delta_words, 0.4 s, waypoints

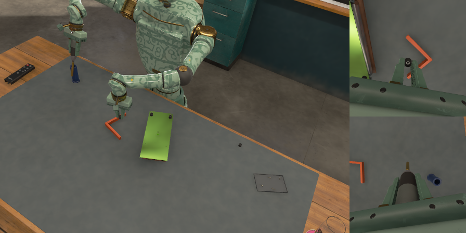R -443 883 1279, -16 95 -26, -86 0 52, 33. L -172 1032 987, 0 100 0, -96 0 27, 15. Base. Camera 1930, 7 71 70, 100 -9 0

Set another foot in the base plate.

R left 1 up 1 away 1 tipaway 0 close 10 L left 1 tipaway 0 close 4 B517598498
